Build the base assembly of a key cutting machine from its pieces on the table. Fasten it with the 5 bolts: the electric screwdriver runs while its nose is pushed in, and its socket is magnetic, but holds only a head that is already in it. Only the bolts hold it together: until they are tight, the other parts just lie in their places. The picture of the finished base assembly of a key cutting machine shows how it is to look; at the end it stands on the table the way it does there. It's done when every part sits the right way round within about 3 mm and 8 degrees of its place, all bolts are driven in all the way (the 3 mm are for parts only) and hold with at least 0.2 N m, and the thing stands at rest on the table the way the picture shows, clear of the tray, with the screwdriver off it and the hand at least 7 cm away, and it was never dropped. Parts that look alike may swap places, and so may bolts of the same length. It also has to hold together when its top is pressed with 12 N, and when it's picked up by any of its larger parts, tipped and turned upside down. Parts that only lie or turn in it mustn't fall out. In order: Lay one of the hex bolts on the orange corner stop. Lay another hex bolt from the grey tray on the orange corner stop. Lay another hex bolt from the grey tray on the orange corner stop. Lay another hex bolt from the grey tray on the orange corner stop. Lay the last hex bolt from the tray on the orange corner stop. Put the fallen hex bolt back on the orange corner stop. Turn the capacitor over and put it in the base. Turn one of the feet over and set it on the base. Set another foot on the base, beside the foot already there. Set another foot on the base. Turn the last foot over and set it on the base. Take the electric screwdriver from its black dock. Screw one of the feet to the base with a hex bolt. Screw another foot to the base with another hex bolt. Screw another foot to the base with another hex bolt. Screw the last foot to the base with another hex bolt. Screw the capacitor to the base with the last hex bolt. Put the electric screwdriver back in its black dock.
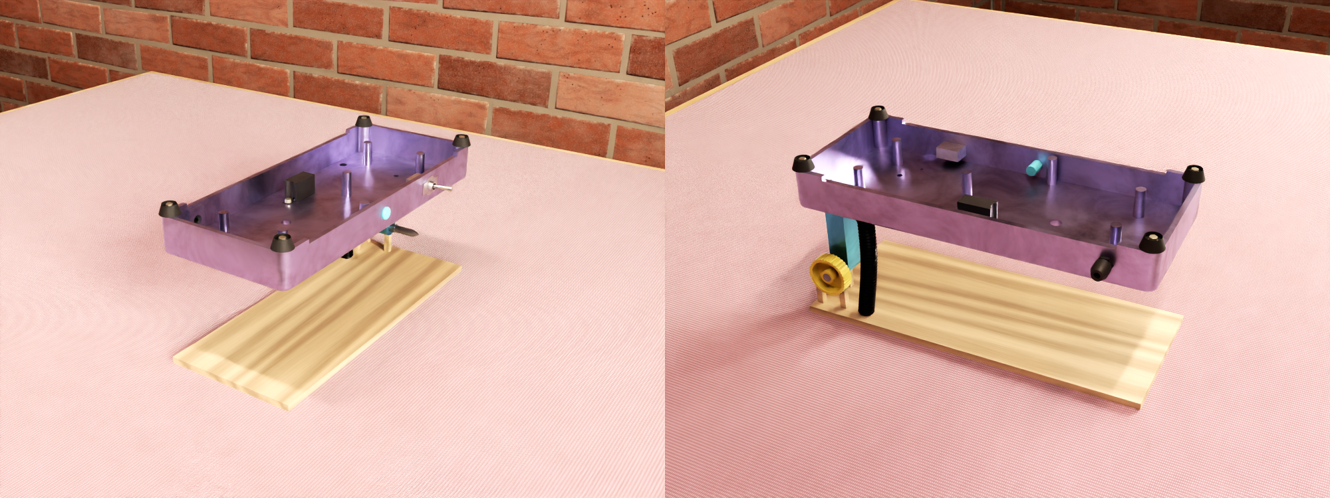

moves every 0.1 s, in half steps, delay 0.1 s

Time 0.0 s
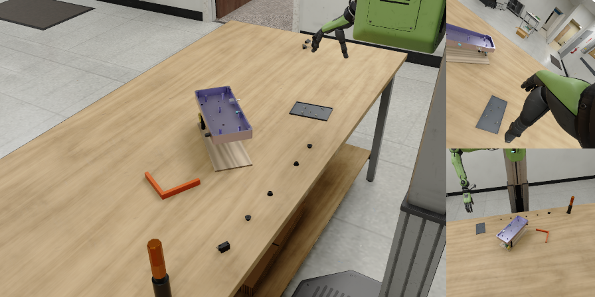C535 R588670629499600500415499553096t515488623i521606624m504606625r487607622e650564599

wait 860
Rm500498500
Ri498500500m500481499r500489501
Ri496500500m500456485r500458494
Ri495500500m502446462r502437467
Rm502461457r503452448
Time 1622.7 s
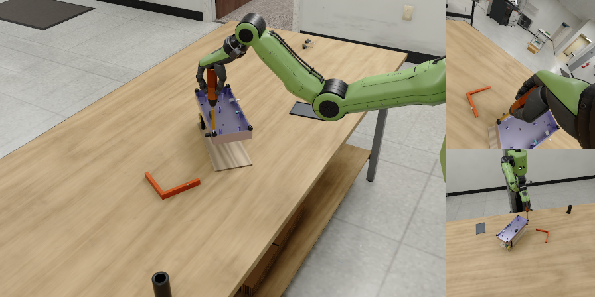C535 R486658544494600499411495545020t515530624i523563625m506566625r490543556e567654518

Ri499494498
hold
hold
hold
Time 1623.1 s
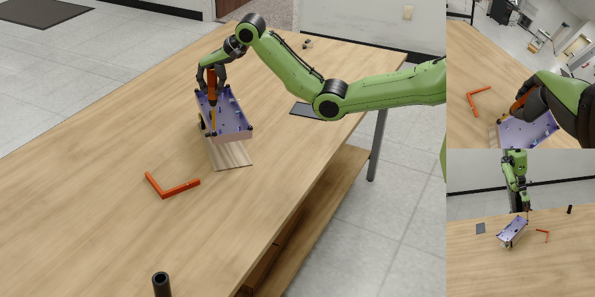C535 R486658544494600499411495545020t515530624i523563625m506566625r490543556e567654518

hold
hold
hold
hold
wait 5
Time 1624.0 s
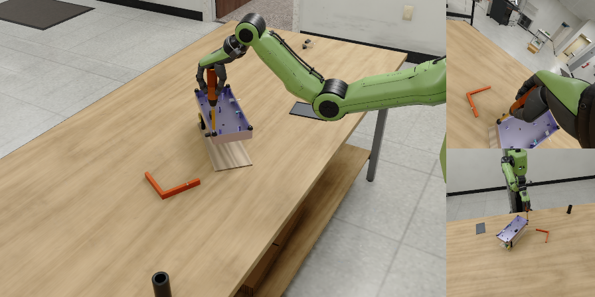C535 R486658543494600499411495545020t515530624i523563625m506566625r490543556e567654518

hold
hold
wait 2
Ri499495499
R503498499
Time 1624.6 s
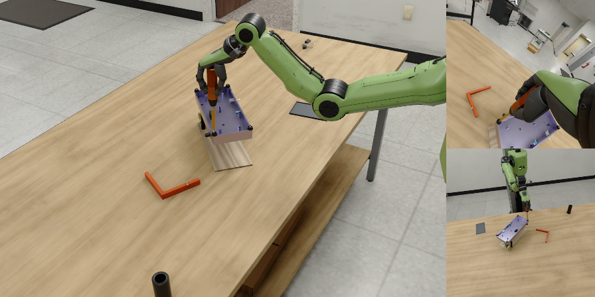C535 R486658543494600499411495545020t515530624i523563625m506566625r490543556e567654518

hold
hold
R502500501
R502502501498502499500
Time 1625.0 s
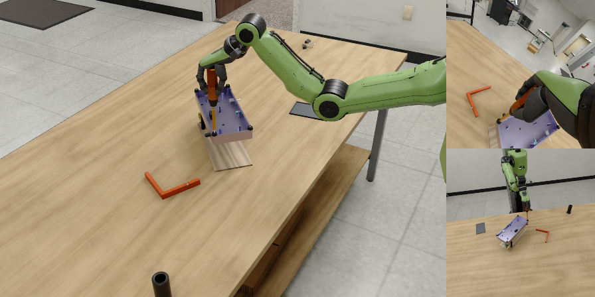C535 R487658543494600499411495545020t515530624i523563625m506567625r490543556e567655518

hold
R500500500500500500500
R500502500
Ri499494498
R500504500
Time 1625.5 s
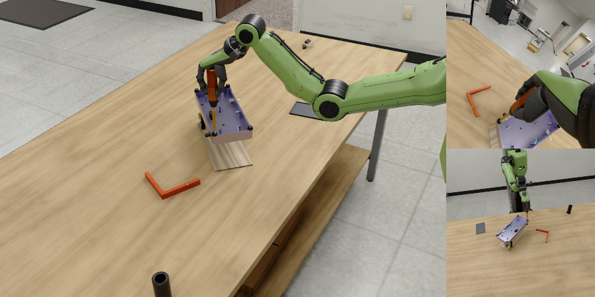C535 R487659544494600499411495546020t515530624i523563625m506567625r490543556e567655518

R500506500t499521493
R500498500
hold
hold
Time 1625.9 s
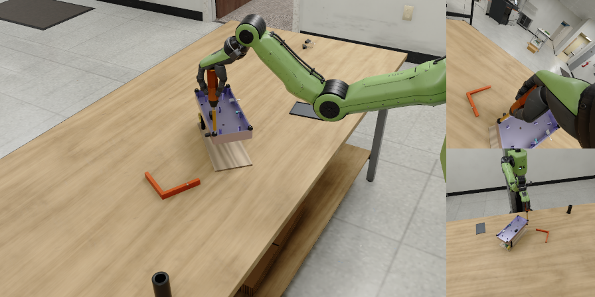C535 R487659543494600499411495546020t514530624i523563625m506567625r490543556e567655518

hold
hold
Rt500521493
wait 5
Rt501521493
hold
hold
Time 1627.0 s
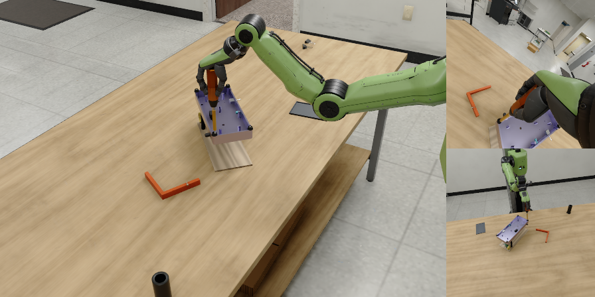C535 R487659544494600499411495546020t514530624i523563625m506567625r490543556e567655518

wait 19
R503494499
R504492500501500503500
R502492501
R500494500
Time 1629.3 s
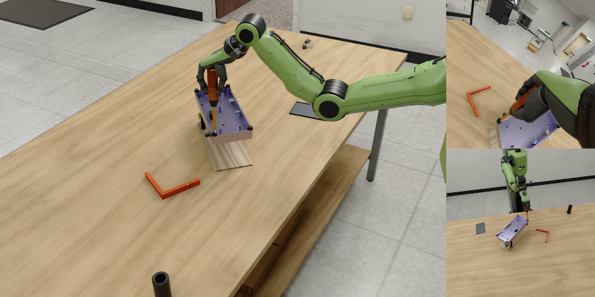C535 R487659543493600499411495546020t515530624i523563625m506567625r490543556e567655518

R498496499
hold
hold
hold
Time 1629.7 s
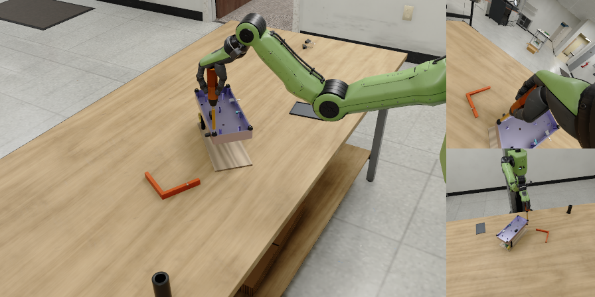C535 R486658544493600499411494546020t515530624i523563625m506567625r490543556e567655518

hold
hold
Rm500487495
hold
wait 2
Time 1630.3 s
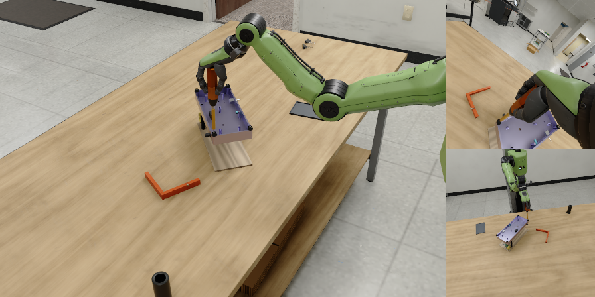C535 R486658544493600499411494546020t515530624i523563625m507567625r490543556e567655518

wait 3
Rt502521493
hold
hold
Rt501521493
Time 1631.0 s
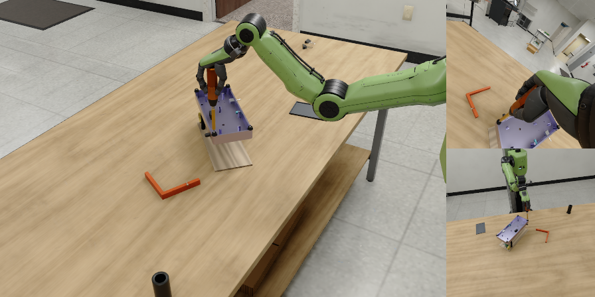C535 R486658544493600499411494546020t515530624i523563625m507567625r490543556e567655518

hold
hold
hold
hold
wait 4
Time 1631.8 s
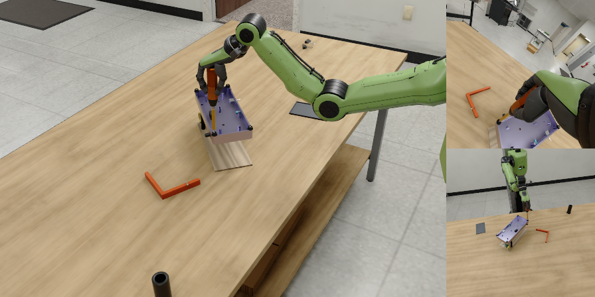C535 R487658544493600499411494546020t515530624i523563625m507567625r490543556e567655518

hold
hold
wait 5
R503498499500498500500
hold
